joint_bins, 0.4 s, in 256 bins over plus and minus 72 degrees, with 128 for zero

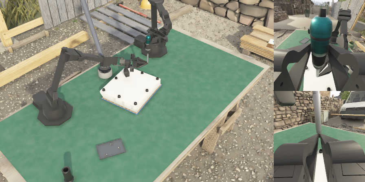R joints 78 27 94 -120 42 -48, 299 105 192, 73 68 -10, 68 -73 0, 2. L joints 33 -11 110 81 56 87, 306 108 341, -1 -98 -22, -100 1 0, 31. Camera 1256 -977 1271, -51 53 -67, 73 69 -1

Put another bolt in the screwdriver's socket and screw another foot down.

128 128 128 128 128 129 0 128 129 129 128 128 127 103
